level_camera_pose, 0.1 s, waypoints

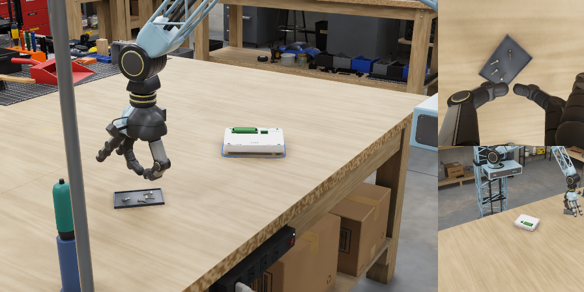R -181 553 1236, -5 100 3, -73 -6 68, 7, tips 0 -17 158, 30 125 157, 0 14 160, -30 125 157. Camera 602, 0 36 93, 100 1 0
R455638559495600503427494568007t500500500i500500500m500500500r500500500

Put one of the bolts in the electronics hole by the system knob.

R446641549495600504420494560007r500499500
